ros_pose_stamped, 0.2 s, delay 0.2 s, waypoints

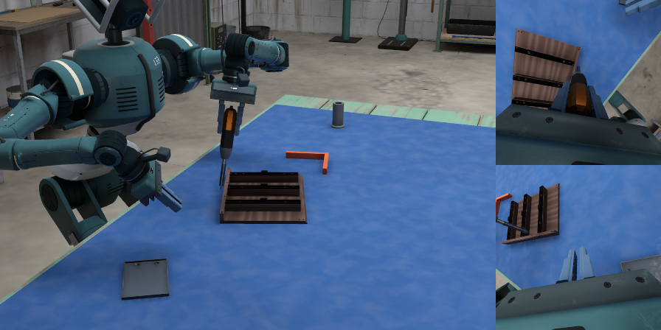R 482 -250 108, 29 58 -76, 68 -68 -26, 8. L 442 -10 214, 0 -24 -97, -78 -60 15, 32. Base. Camera 1478 -1224 747, -58 73 -37, 78 62 -1
right_pose: {position: {x: 0.4820, y: -0.2495, z: 0.1084}, orientation: {x: -0.882, y: -0.320, z: -0.251, w: 0.240}}
right_gripper: {position: 0.0076}
left_pose: {position: {x: 0.4418, y: -0.0098, z: 0.2140}, orientation: {x: 0.894, y: -0.431, z: 0.052, w: 0.108}}
left_gripper: {position: 0.0316}
base: {forward: 0.0000, left: 0.0000, turn_left: 0.000}

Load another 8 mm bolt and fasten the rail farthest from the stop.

right_pose: {position: {x: 0.4825, y: -0.2745, z: 0.0963}, orientation: {x: -0.963, y: -0.001, z: -0.125, w: 0.239}}
right_gripper: {position: 0.0088}
left_pose: {position: {x: 0.4135, y: 0.0402, z: 0.2013}, orientation: {x: 0.908, y: -0.419, z: -0.003, w: 0.004}}
left_gripper: {position: 0.0001}
base: {forward: 0.0001, left: 0.0001, turn_left: 0.000}
